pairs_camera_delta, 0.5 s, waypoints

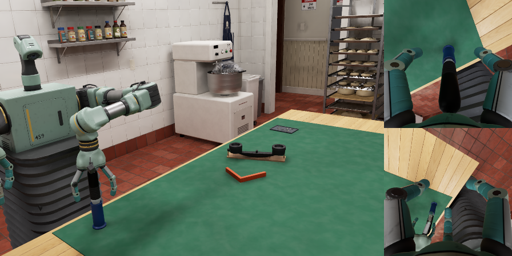R -514 170 883, 5 95 30, -72 -18 67, 80, tips 0 -48 147, 41 24 146, -42 24 146. L -323 208 1136, 4 95 29, -69 24 -68, 111, tips 0 64 147, 54 -31 147, -56 -32 147. Base. Camera 671, -5 -95 -30

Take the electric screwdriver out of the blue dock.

R: position x=+0 y=+0 z=+0 rotation rx=-0.4 ry=+0.0 rz=+0.3 grip=+1 thumb thumb_x=+0 thumb_y=+0 thumb_z=+0 index index_x=+0 index_y=+0 index_z=+0 middle middle_x=+0 middle_y=+0 middle_z=+0 | L: position x=-1 y=+0 z=-1 rotation rx=+0.2 ry=+0.5 rz=-0.4 grip=-24 thumb thumb_x=+0 thumb_y=-9 thumb_z=+0 index index_x=-10 index_y=+7 index_z=+0 middle middle_x=+12 middle_y=+7 middle_z=+0 | base forward=+0 left=+0 turn_left=+0.0
